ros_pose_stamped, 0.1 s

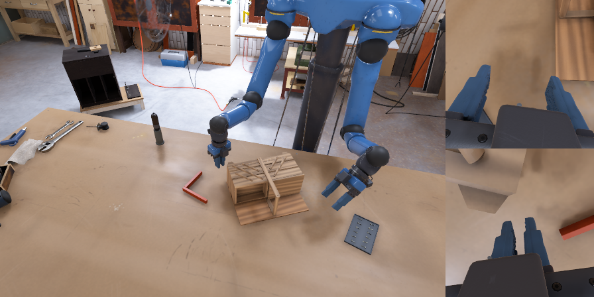R 641 -169 77, 0 -1 -100, 96 -28 0, 15. L 602 320 134, 60 -34 -72, -69 -68 -26, 70. Base. Camera 1336 359 948, -60 -44 -67, -58 81 -1
right_pose: {position: {x: 0.6414, y: -0.1694, z: 0.0769}, orientation: {x: 0.799, y: 0.602, z: -0.002, w: 0.002}}
right_gripper: {position: 0.0150}
left_pose: {position: {x: 0.6020, y: 0.3202, z: 0.1341}, orientation: {x: 0.837, y: -0.402, z: 0.371, w: 0.023}}
left_gripper: {position: 0.0703}
base: {forward: 0.0000, left: 0.0000, turn_left: 0.000}

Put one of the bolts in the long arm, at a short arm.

right_pose: {position: {x: 0.6413, y: -0.1695, z: 0.0769}, orientation: {x: 0.799, y: 0.602, z: -0.003, w: 0.001}}
left_pose: {position: {x: 0.6040, y: 0.3454, z: 0.1246}, orientation: {x: 0.827, y: -0.461, z: 0.321, w: 0.017}}
base: {forward: -0.0001, left: 0.0002, turn_left: 0.000}
